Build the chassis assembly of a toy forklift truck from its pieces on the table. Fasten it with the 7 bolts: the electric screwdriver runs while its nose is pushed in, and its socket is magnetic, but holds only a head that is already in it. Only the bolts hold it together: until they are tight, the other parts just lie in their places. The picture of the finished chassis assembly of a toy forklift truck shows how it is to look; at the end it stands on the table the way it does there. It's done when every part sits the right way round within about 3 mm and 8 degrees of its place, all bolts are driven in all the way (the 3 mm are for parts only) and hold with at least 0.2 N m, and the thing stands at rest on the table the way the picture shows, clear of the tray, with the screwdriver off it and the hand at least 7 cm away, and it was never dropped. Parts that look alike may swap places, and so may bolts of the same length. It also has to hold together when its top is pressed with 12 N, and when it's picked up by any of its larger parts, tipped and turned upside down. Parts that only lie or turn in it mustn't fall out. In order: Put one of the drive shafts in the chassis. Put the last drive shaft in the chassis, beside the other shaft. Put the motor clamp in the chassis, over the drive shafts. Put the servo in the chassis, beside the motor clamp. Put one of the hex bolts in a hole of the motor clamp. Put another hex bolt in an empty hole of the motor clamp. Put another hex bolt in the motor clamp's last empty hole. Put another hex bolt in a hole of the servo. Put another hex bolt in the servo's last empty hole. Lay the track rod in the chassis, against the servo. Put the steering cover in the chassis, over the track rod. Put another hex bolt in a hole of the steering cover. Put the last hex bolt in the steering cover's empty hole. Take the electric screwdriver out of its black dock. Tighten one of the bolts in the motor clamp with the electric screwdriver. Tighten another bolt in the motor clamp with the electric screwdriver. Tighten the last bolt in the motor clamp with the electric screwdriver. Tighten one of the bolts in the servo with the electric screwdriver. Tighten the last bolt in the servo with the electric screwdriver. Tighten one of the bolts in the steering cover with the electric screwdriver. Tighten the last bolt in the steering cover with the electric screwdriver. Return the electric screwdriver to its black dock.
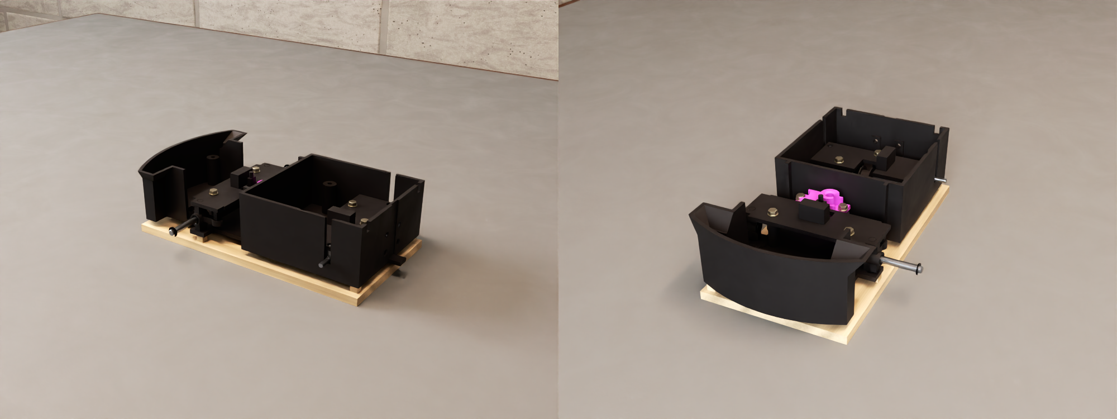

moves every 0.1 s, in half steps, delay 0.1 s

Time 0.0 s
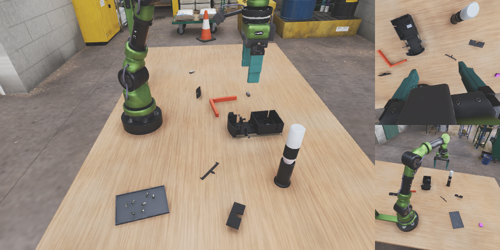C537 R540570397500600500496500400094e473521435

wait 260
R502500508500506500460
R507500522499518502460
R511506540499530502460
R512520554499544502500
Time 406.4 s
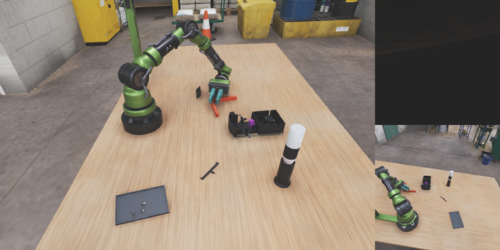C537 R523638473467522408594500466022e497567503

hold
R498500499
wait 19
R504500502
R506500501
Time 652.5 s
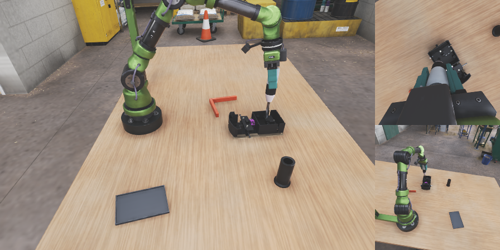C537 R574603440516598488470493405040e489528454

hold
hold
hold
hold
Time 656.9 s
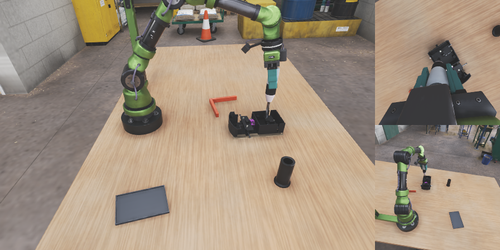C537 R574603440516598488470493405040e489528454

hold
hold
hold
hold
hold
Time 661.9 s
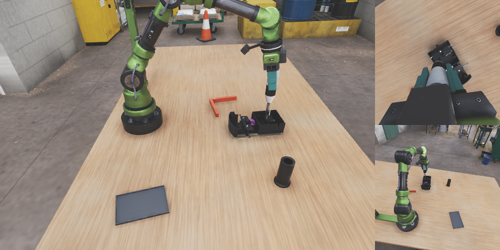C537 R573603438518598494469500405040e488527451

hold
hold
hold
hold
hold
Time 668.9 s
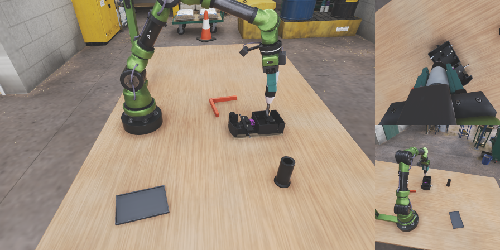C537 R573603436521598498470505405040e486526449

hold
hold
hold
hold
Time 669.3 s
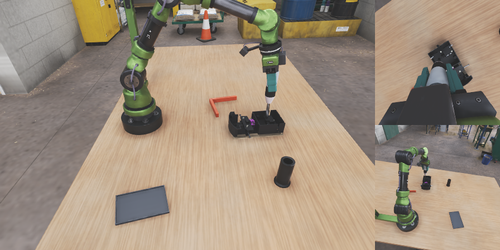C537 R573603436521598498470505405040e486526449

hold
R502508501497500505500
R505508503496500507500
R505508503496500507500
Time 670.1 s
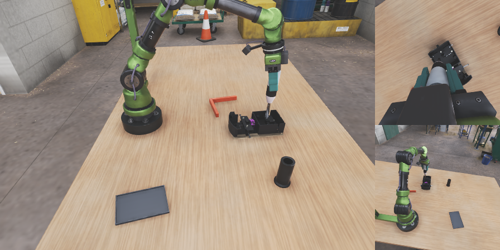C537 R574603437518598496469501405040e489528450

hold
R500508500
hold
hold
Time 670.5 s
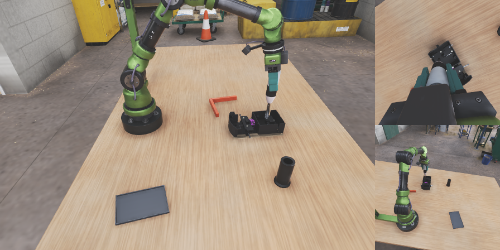C537 R574604437517598495470501405040e489528451

R497506501
hold
hold
hold
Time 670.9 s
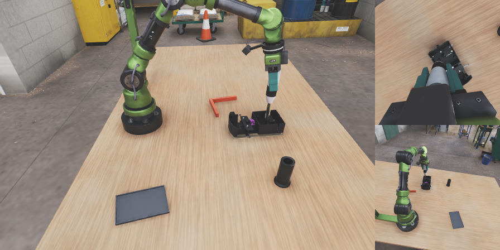C537 R574604437518598495470501405040e489528451

R498508499
hold
R499508502
R499508502
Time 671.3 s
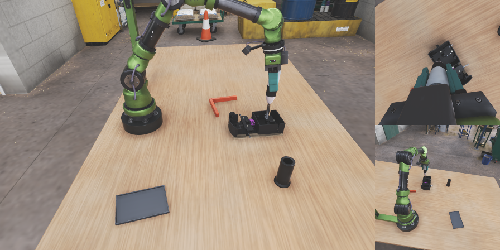C537 R574604437518598496470501405040e489528451

hold
R498508499
hold
hold
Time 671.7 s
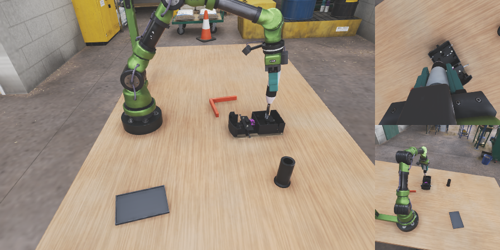C537 R574604437517598495470501405040e489528451

hold
R498508499
hold
hold
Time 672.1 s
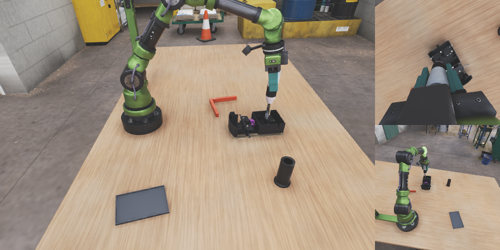C537 R574604437517598496470501405040e489528450

R497510501
hold
hold
hold
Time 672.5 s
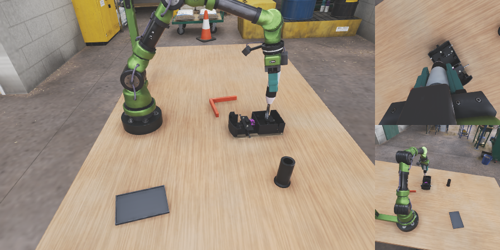C537 R574604437518598495470501405040e489528451

hold
R498508499
hold
hold
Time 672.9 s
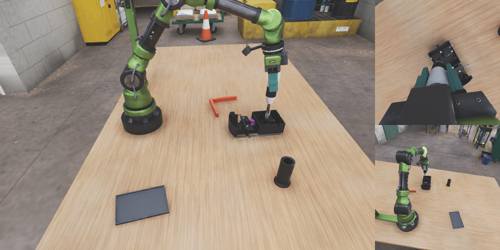C537 R574604437518598495470501405040e489528451

hold
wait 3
R498508499
hold
hold
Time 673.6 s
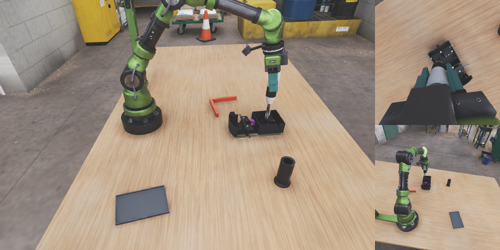C537 R574604437518598496470501405040e489528450

hold
hold
hold
hold
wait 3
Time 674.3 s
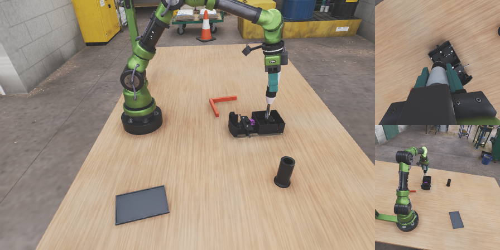C537 R574604437518598496470501405040e489528450

hold
hold
hold
hold
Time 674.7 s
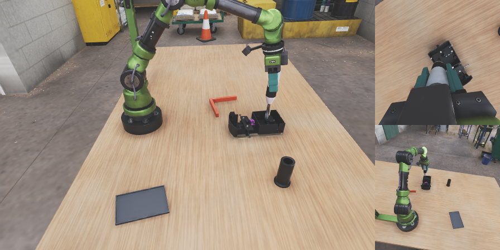C537 R574604437518598496470501405040e489528450

hold
hold
hold
hold
hold
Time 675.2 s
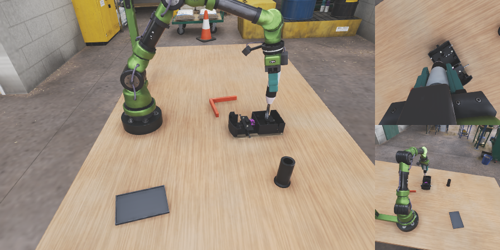C537 R574604437518598496470501405040e489528450

hold
hold
hold
hold
hold
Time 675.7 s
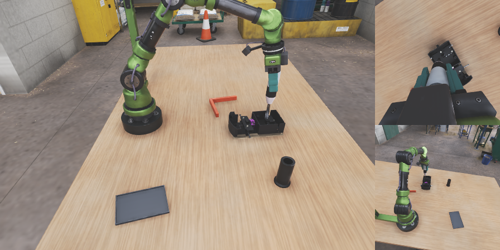C537 R574604437518598496470501405040e489528450

hold
hold
hold
hold
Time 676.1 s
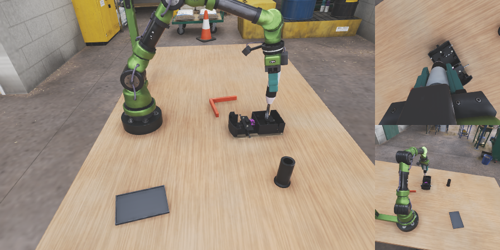C537 R574604437518598496470501405040e489528450

hold
hold
hold
hold
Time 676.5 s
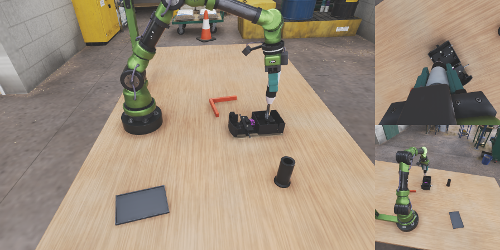C537 R574604437518598496470501405040e489528450

hold
hold
hold
hold
hold
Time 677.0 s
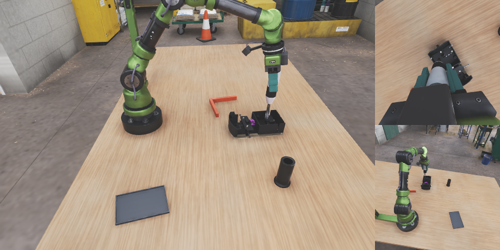C537 R574604437518598496470501405040e489528450

hold
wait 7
R498502499
R498498499
R499498493505500503500
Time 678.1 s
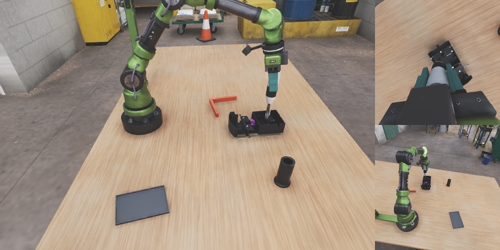C537 R574604437518598496470501405040e489528450

R501500485512500504500
R503500477518500505500
R504500471520500506500
R506502467523500508500
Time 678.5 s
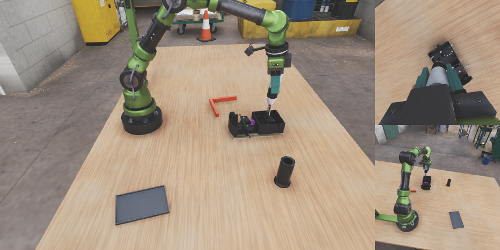C537 R575604434515599506470511405040e491529447

R507506465524500506500
R505508464524500506500
R506510467524500506500
R507510470522502505500
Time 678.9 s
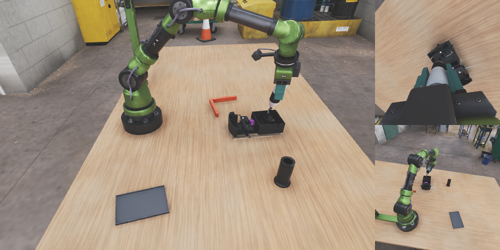C537 R576605427511596526469528409040e497535438

R509510475520500506500
R508508481516500504500
R505506487511500501500
R501500494504500500500
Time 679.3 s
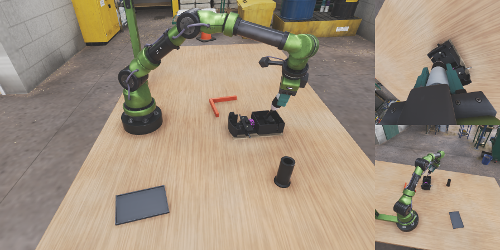C537 R577608422506591541467541415040e503545428

R501494498
R500490500
R500488500
R500490500
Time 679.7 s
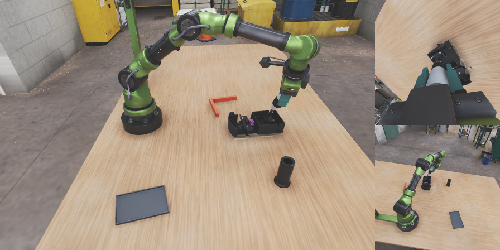C537 R577607422507591541467541415040e503544428

hold
hold
hold
hold
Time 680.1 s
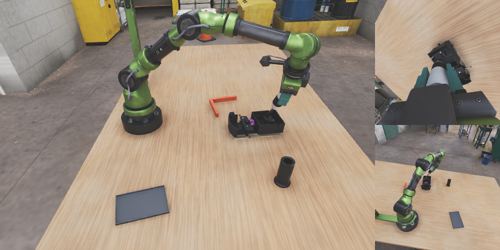C537 R577606422507591541467541415040e502544428

hold
hold
hold
hold
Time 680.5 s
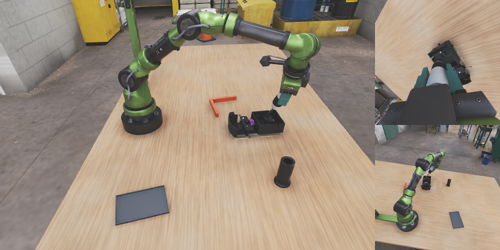C537 R577606422507591541467541415040e502544428

hold
hold
hold
hold
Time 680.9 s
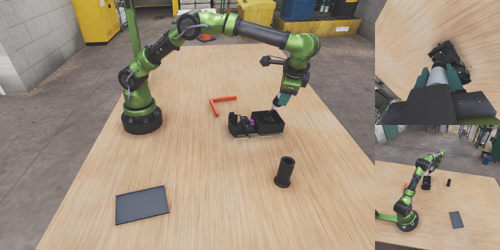C537 R577606422507591541467541415040e502544428

hold
hold
hold
hold
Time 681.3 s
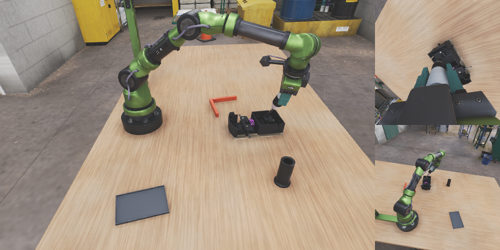C537 R577606422507591541467541415040e502544428

hold
hold
hold
hold
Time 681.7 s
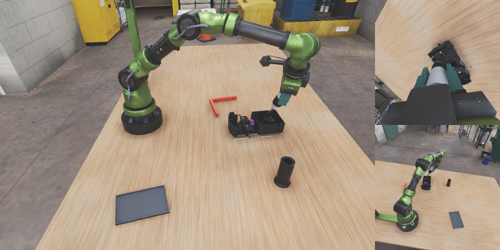C537 R577606422507591541467541415040e502544428

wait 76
R499488502498500499500
R499466506493500496500
R500448516479502493500
R502448535459502487500
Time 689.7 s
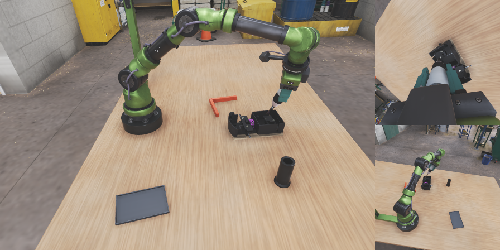C537 R577602423508593537468538413040e501542429

R503458545449502484500
R502474542449502484500
R500490530461500488500
R500506518476500494500
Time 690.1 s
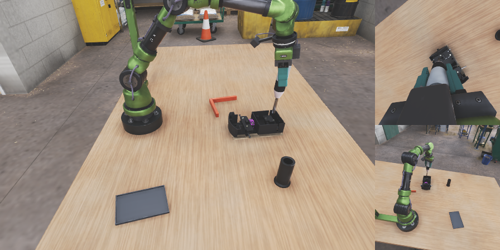C537 R578595432520598500469506405040e490529447

R499514506489500499500
hold
R499500502498500499500
R499498502
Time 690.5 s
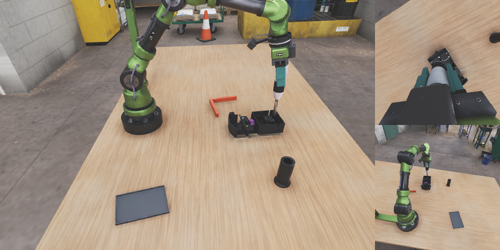C537 R578597433521598495469501405040e490529449

hold
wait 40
R500500500
R500502500
R501508498
